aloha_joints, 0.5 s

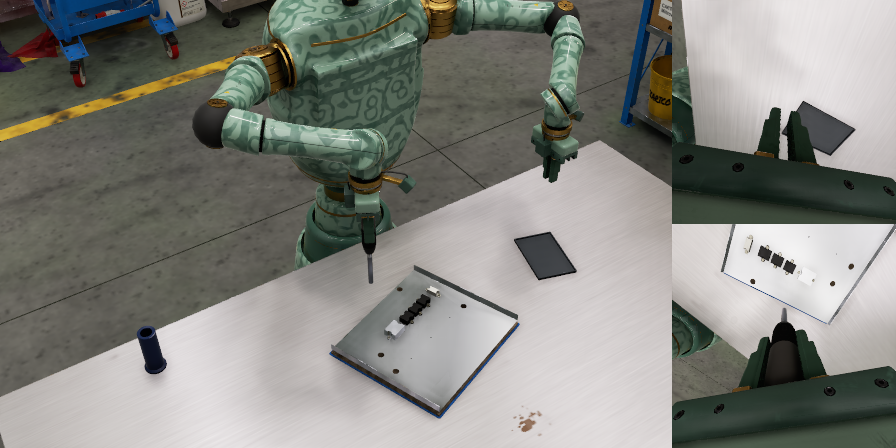R joints 115 45 -110 105 -109 94 -31, 477 -218 254, 0 2 -100, 86 -51 -1, 29. L joints 84 65 -92 111 -129 94 -72, 436 326 142, 1 0 -100, 100 -2 1, 10. Torso joints 329. Base. Camera 1606 -897 1380, -68 36 -64, 51 86 -5
[1.472, 1.132, -1.612, 1.932, -2.249, 1.640, -1.262, 0.09, 2.000, 0.791, -1.920, 1.841, -1.895, 1.642, -0.535, 0.27, 0.329, 0.000, 0.000, 0.000]

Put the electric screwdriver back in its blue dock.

[1.472, 1.132, -1.613, 1.932, -2.250, 1.641, -1.262, 0.09, 2.173, 1.109, -2.008, 1.919, -1.939, 1.796, -0.842, 0.00, 0.329, 0.000, 0.000, 0.000]
